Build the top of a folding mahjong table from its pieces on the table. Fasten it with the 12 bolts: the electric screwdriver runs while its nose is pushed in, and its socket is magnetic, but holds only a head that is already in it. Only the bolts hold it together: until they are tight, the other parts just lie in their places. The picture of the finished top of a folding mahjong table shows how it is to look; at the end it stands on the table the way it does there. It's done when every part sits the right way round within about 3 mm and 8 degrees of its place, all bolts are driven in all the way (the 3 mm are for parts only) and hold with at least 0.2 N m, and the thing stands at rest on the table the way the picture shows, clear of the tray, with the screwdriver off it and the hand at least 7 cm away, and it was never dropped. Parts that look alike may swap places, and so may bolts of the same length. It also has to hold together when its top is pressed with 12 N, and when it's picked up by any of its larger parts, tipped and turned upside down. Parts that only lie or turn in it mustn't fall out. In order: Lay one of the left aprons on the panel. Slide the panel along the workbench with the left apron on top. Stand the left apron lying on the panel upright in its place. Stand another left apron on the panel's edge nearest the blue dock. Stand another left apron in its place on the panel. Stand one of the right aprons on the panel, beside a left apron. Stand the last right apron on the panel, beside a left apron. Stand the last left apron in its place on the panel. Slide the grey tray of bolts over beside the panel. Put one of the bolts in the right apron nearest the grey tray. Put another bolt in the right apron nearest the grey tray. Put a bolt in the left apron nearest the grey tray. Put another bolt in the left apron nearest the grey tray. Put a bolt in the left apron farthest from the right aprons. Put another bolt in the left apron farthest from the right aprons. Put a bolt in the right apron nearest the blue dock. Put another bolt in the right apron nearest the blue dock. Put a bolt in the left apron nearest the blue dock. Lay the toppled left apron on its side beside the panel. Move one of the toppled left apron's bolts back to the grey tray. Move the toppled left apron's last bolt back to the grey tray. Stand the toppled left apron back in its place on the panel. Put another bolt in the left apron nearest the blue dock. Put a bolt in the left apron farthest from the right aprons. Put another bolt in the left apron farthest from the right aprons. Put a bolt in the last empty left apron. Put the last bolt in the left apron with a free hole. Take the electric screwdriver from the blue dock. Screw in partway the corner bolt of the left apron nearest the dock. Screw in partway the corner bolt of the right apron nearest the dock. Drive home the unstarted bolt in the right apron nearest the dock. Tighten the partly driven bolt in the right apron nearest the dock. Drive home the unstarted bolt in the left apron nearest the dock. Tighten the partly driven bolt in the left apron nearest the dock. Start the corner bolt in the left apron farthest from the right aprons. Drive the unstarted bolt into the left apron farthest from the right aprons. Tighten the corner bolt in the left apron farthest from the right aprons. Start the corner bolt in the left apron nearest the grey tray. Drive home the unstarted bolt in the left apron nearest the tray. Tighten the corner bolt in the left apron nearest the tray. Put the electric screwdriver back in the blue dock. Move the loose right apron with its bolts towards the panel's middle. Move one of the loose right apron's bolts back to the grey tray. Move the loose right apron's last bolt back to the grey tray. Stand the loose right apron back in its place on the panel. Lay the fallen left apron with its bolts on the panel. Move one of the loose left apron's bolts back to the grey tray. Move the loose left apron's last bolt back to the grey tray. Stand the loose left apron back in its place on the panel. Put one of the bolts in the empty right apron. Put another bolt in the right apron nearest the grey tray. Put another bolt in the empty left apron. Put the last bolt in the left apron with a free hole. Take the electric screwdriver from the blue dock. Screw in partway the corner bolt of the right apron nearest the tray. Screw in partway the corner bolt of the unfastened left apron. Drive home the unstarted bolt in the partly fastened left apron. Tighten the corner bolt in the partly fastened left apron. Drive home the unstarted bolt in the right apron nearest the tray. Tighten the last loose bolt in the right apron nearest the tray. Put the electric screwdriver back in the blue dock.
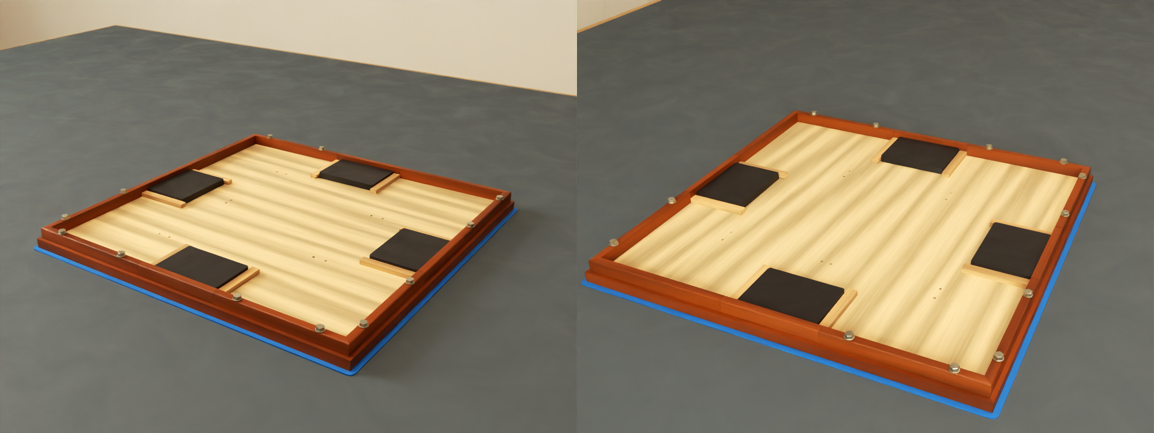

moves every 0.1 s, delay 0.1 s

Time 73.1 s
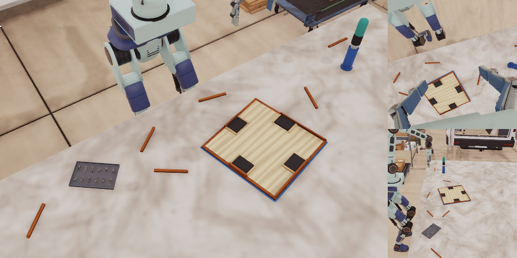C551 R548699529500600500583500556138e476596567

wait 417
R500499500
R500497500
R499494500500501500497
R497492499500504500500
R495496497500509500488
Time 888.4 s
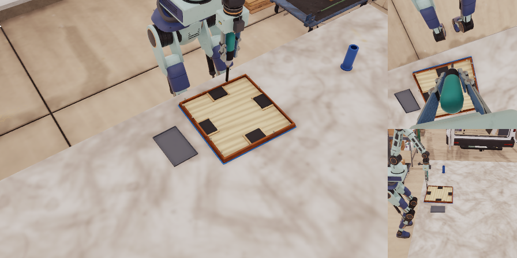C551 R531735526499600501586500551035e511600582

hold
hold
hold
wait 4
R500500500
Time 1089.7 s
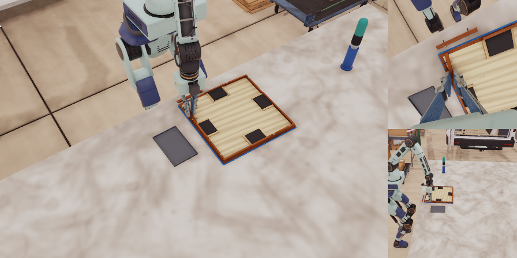C551 R495769487500600500591500541009e486620525

R503487497500499500500
R509485491500498500500
R515486485500497500500
R522489478500495500500
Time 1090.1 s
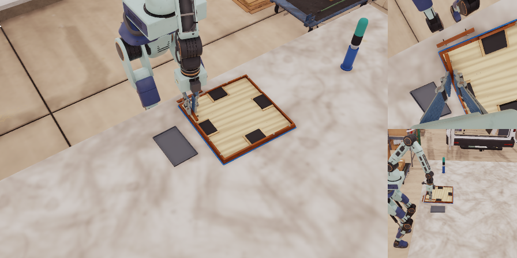C551 R498763485500600500591500542009e486617528

R526493474500494500500
R526498475500495500500
R522501479500496500500
R515502485500497499500
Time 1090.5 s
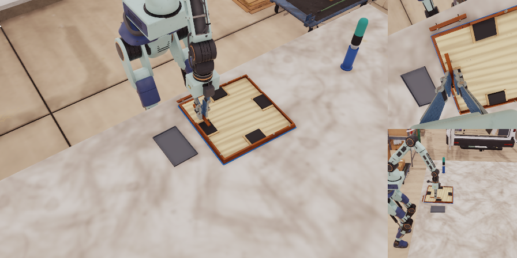C551 R507761475500600500587500549009e490621526

R509502490499498499500
hold
hold
hold
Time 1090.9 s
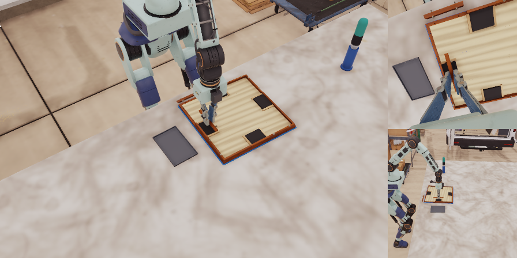C551 R512761471500600500586500551009e492623523

hold
hold
hold
hold
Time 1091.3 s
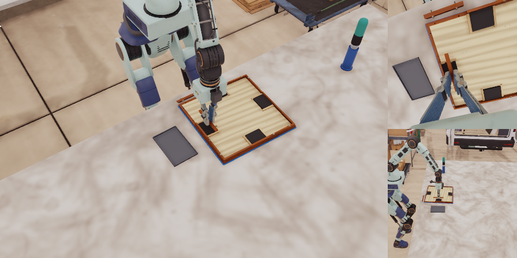C551 R512761471500600500586500551009e492623523

hold
hold
hold
R500501500
R500503500
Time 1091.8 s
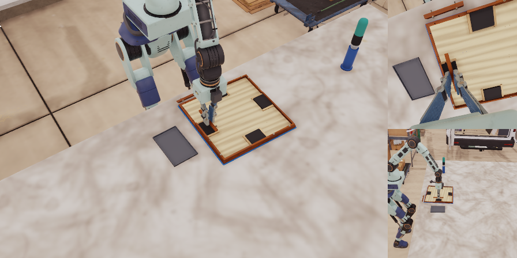C551 R512761471500600500586500551009e492623523

R500506500
R500510500
R500512500
R500511499
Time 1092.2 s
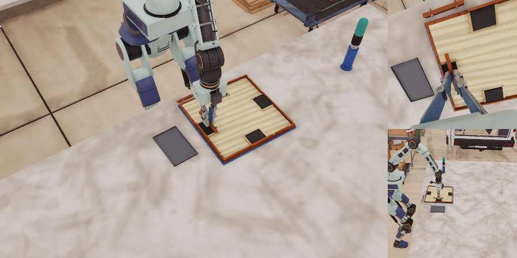C551 R512765471500600500586500551009e492626521

R500508499
R500505500
hold
hold
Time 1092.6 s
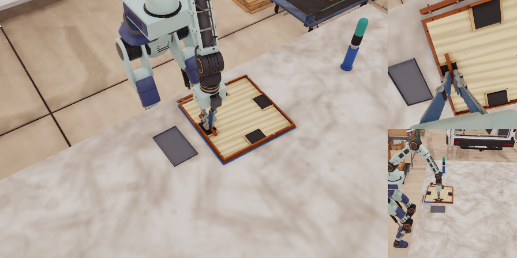C551 R512768471500600500586500551009e493627520

hold
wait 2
R500500500500500500515
R500500500500500500509
hold
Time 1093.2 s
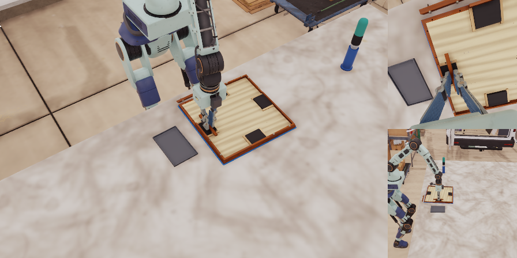C551 R512768471500600500586500551018e493627520

hold
hold
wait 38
R500499500
R500496500
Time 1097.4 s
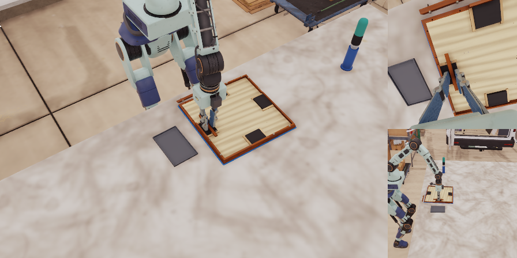C551 R512768471500600500586500551018e493627520

R500491500500498500500
R501487499500495500504
R502487499500489500500
R503488498500482500509
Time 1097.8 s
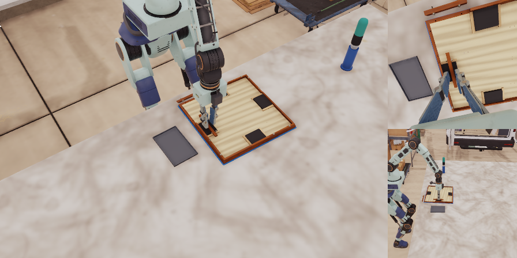C551 R512763471500600500581500558022e491624522

R505491497500474500500
R505495496501468500505
R506498496501465500500
R506498497500464500504
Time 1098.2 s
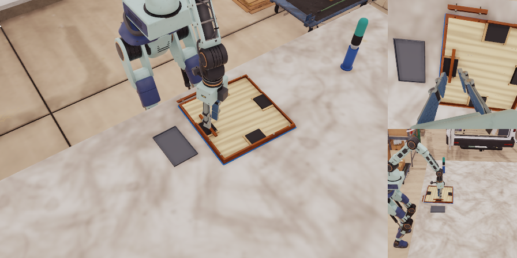C551 R514760469500600501547499588034e487624521

R507498497499464500500
R506498496500464500505
R506499496500464500500
R506499496500465500503
